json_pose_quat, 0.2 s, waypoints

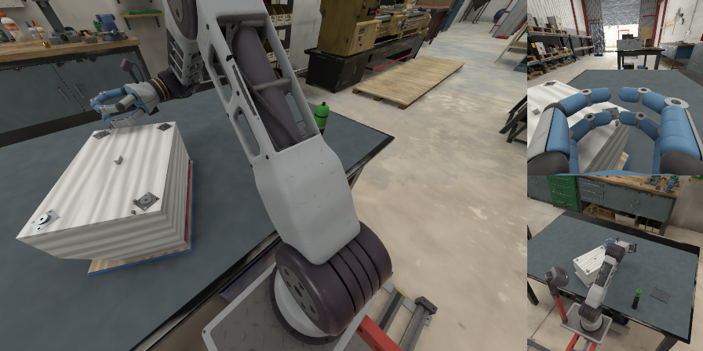R 906 177 203, -15 98 -10, 99 15 -1, 9, tips 18 -12 131, 18 13 130, -18 12 131, -18 -13 131. Base. Camera 312 138 425, 53 -45 -72, -65 -76 0
{"arm": {"position": [0.906, 0.177, 0.203], "rotation": [0.510, -0.488, -0.560, -0.434], "gripper": 0.009, "thumb": [0.018, -0.012, 0.131], "index": [0.018, 0.013, 0.130], "middle": [-0.018, 0.012, 0.131], "ring": [-0.018, -0.013, 0.131]}, "base": [0.000, 0.000, 0.000]}

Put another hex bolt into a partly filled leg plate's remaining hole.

{"arm": {"position": [0.901, 0.157, 0.220], "rotation": [0.501, -0.533, -0.532, -0.427], "middle": [-0.018, 0.012, 0.130], "ring": [-0.018, -0.012, 0.131]}}
